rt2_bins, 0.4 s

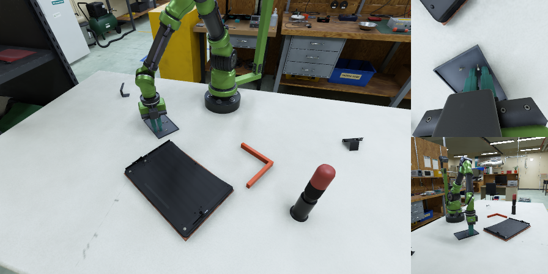R 35 -334 16, 0 0 -100, -17 -98 0, 11. Camera 678 -441 542, -65 33 -69, 47 88 -2

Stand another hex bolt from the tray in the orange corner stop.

0 127 129 127 128 128 128 234
